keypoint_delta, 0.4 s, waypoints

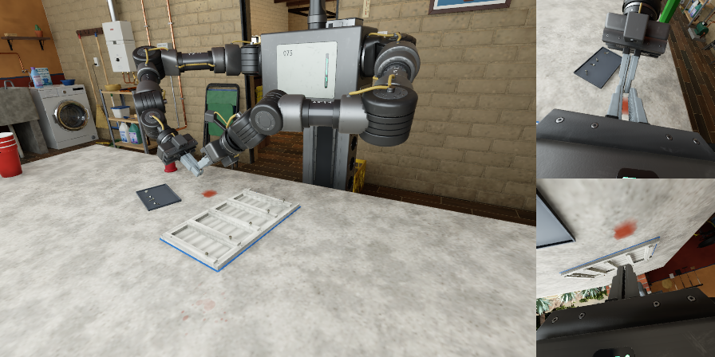R -219 308 783, 66 60 -44, 62 -12 77, 2. L -190 275 765, -69 56 46, 56 0 83, 11. Base. Camera 388, -1 40 92, 100 3 0

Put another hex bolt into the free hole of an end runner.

R503502500508490499501495494 L500499500 B500500501
